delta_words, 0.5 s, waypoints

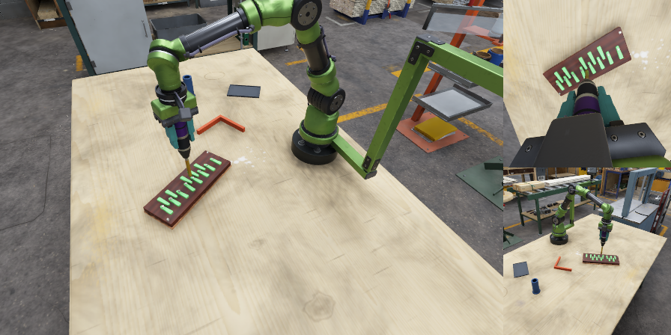R -179 467 556, -1 100 0, 77 0 64, 37. Camera 1430, 1 72 70, 100 -1 0

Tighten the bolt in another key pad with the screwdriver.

R left 4 down 1 near 4 cw 3 close 10
